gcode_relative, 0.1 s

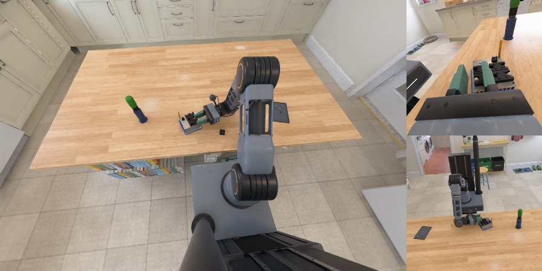R 407 141 72, -29 95 -9, 96 29 2, 30. Base. Camera 4 159 654, 47 -5 -88, -11 -99 0

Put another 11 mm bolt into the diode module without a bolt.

G91 G1 X0.0 Y0.1 Z1.8
